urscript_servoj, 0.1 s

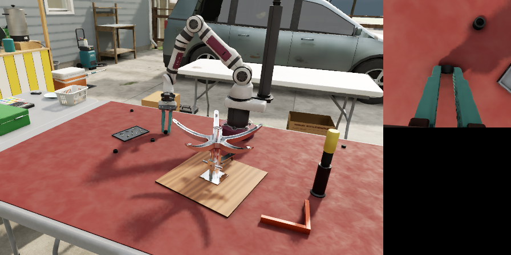R joints 82 42 119 40 39 26, 147 -310 19, 41 13 -90, 28 -96 -1, 18. Camera 1217 218 557, -86 -32 -40, -36 93 3
servoj([1.4380, 0.7339, 2.0736, 0.6899, 0.6871, 0.4516])
rq_move(198)

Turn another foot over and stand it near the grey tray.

servoj([1.3341, 0.6756, 2.1035, 0.5500, 0.5436, 0.7495])
rq_move(217)
